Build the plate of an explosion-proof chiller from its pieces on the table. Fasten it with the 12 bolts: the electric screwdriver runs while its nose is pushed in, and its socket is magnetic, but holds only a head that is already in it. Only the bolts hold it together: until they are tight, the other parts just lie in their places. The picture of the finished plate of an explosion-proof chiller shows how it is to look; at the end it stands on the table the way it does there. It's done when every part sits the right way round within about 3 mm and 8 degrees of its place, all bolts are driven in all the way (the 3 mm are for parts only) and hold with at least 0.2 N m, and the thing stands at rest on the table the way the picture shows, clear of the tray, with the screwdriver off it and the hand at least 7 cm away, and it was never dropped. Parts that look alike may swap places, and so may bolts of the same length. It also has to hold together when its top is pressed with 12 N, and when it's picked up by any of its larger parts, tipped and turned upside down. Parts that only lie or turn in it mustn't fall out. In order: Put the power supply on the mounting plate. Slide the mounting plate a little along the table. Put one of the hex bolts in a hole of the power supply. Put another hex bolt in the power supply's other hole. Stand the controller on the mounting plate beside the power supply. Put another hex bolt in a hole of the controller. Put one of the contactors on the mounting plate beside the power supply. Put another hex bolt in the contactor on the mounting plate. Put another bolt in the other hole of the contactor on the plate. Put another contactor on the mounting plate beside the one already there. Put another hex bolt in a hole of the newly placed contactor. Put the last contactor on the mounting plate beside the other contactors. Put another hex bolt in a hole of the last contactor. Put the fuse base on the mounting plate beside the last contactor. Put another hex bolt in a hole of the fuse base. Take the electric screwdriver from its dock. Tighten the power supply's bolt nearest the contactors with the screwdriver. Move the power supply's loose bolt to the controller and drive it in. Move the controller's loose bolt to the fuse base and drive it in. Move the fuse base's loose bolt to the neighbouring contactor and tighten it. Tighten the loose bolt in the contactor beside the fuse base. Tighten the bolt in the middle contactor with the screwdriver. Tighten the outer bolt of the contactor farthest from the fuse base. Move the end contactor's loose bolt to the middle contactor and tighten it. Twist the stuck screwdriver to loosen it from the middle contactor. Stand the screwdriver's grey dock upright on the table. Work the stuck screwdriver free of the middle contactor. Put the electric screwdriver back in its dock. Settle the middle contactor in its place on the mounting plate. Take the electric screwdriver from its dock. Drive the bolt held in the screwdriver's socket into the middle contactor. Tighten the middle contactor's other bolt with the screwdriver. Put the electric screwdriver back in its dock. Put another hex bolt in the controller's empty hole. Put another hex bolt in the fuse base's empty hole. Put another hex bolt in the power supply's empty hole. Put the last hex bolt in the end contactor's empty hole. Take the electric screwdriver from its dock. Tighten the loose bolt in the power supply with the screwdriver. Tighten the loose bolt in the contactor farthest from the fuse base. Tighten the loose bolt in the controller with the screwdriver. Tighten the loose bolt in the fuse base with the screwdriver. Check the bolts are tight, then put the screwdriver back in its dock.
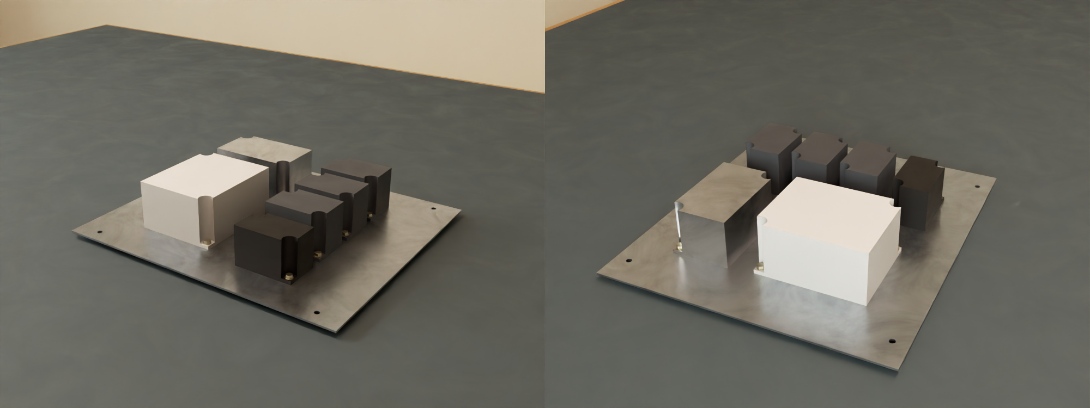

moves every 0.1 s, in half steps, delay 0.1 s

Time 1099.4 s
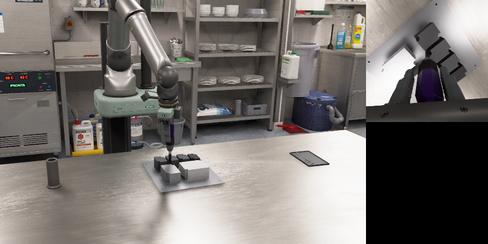C517 R491616575505599515521484597040e443494610

hold
hold
hold
hold
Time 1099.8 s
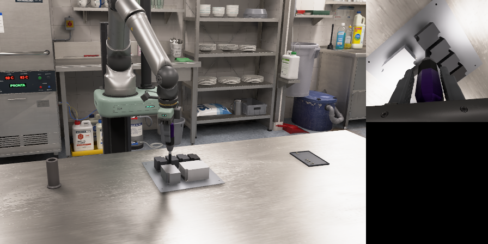C517 R491616575505599515521484597040e443494610

hold
hold
hold
hold
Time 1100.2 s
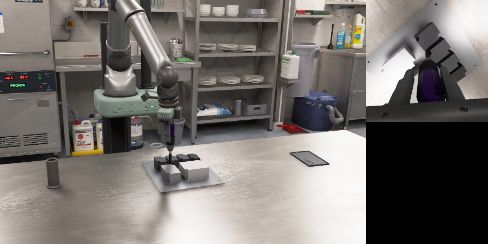C517 R491616575505599515521484597040e443494610

hold
hold
hold
hold
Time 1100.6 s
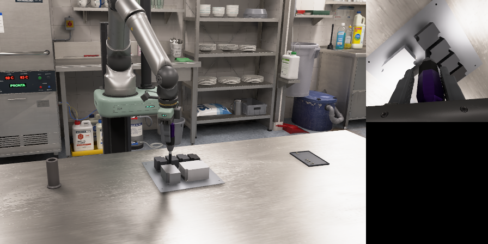C517 R491616575505599515521484597040e443494610

hold
hold
hold
hold
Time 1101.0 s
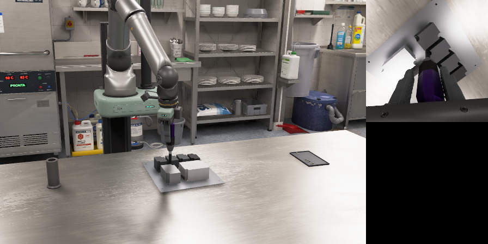C517 R491616575505599515521484597040e443494610

hold
hold
hold
hold
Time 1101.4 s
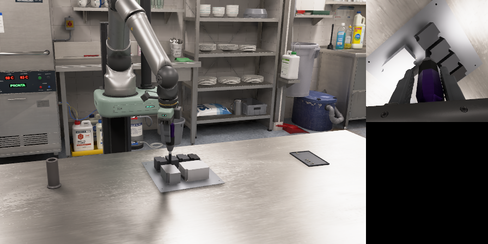C517 R491616575505599515521484597040e443494610

hold
hold
hold
hold
